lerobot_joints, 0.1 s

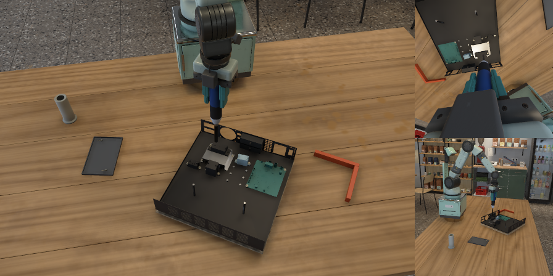R joints 19 22 18 121 -10 39 38, 392 -55 254, -1 1 -100, -53 -85 0, 32. Camera 1050 -164 892, -64 8 -76, 15 99 -2
{"j1.pos": 18.8, "j2.pos": 21.6, "j3.pos": 17.8, "j4.pos": 120.9, "j5.pos": -9.7, "j6.pos": 39.2, "j7.pos": 37.7, "grip.pos": 34}

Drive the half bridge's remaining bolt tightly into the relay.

{"j1.pos": 21.1, "j2.pos": 21.2, "j3.pos": 17.0, "j4.pos": 123.0, "j5.pos": -9.9, "j6.pos": 37.6, "j7.pos": 35.0, "grip.pos": 1}
